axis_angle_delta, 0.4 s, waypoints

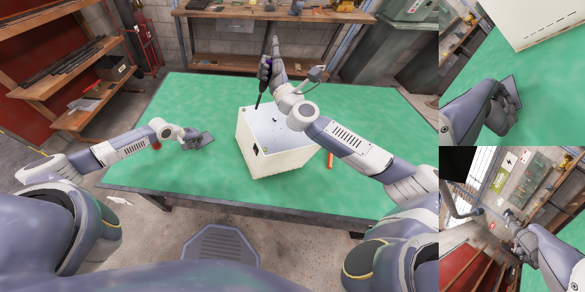R 604 -31 1161, 35 92 17, 92 -37 14, 0, tips 65 95 80, 22 35 63, 6 31 58, -11 28 52, -28 41 70. L 514 182 775, 0 0 -100, -78 63 0, 0, tips 18 -40 104, 19 -54 106, 6 -44 67, -9 -40 60, -21 -39 55. Base. Camera 106 9 1380, 57 7 -82, 13 -99 0

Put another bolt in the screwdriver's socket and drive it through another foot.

right position: 0.0 0.0 0.1; rotation: -0.75 0.01 0.66 0.8; thumb: -0.1 0.0 0.0; index: 0.0 0.1 -0.2; middle: 0.0 0.2 0.0; ring: 0.0 0.1 -0.1; little: 0.0 0.0 -0.1
left position: 0.0 0.0 -0.3; rotation: -0.15 0.78 0.61 0.4; thumb: 0.0 -0.3 0.0; index: 0.0 0.3 0.0; middle: 0.0 0.0 -0.4; ring: -0.1 -0.1 -0.3; little: 0.0 -0.1 -0.2
base: 0.0 0.0 0.0
